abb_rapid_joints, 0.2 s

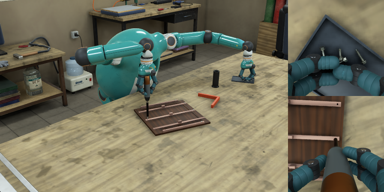R joints 116 94 -64 120 -74 97 -20, 445 -296 172, 6 -3 -100, -27 -96 1, 20, tips 0 -20 145, 12 17 147, -12 19 146. L joints 49 91 -22 74 -90 80 -122, 508 593 2, 10 2 -99, -50 -87 -7, 0, tips 0 5 128, 12 -4 130, -12 -3 129. Torso joints 338. Base. Camera 1507 -1330 813, -66 63 -41, 69 72 -1
T_ROB_R: MoveAbsJ [115.6,94.3,-64.5,119.6,-73.9,96.8,-19.8], vmax, fine, tool0;
T_ROB_R: g_MoveTo 20.4;
T_ROB_R: Set_thumb [0.0,-19.5,145.3];
T_ROB_R: Set_index [11.5,17.2,146.5];
T_ROB_R: Set_middle [-11.5,18.7,146.5];
T_ROB_L: MoveAbsJ [49.4,91.4,-21.6,74.3,-90.2,79.7,-121.9], vmax, fine, tool0;
T_ROB_L: g_MoveTo 0.0;
T_ROB_L: Set_thumb [0.0,5.1,128.4];
T_ROB_L: Set_index [11.5,-4.2,129.7];
T_ROB_L: Set_middle [-11.5,-3.1,129.1];
Set_torso [337.6];
Set_base [0.0,0.0,0.0];

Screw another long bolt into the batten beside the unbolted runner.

T_ROB_R: g_MoveTo 4.8;
T_ROB_R: Set_thumb [0.0,-2.5,138.9];
T_ROB_R: Set_index [11.5,5.1,142.4];
T_ROB_R: Set_middle [-11.5,3.0,140.9];
T_ROB_L: MoveAbsJ [49.3,91.3,-21.8,74.2,-90.4,79.6,-122.0], vmax, fine, tool0;
T_ROB_L: Set_thumb [0.0,1.2,126.2];
T_ROB_L: Set_index [11.5,-0.7,128.5];
T_ROB_L: Set_middle [-11.5,-0.7,128.1];
Set_base [-0.1,0.1,0.0];
